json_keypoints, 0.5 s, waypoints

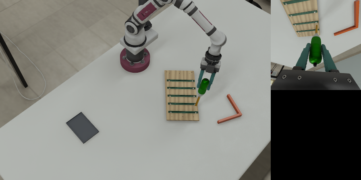R 442 7 198, 16 -33 -93, 86 51 -3, 35. Camera 768 -769 1345, -39 39 -83, 71 71 0
{"arm": {"points": [422.7, 46.6, 309.3, 418.4, -7.2, 198.6, 465.9, 21.3, 196.8]}}

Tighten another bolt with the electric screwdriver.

{"arm": {"points": [413.4, 37.9, 310.4, 426.5, -2.4, 197.7, 443.7, 7.9, 197.7]}}
